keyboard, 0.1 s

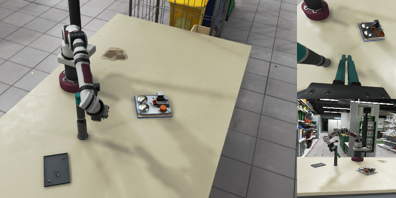R -122 929 987, 12 80 59, 99 -6 -12, 6. Camera 1820, 4 64 77, 100 -7 0

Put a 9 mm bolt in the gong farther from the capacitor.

> d17 r1 w17 i3 l1 x6
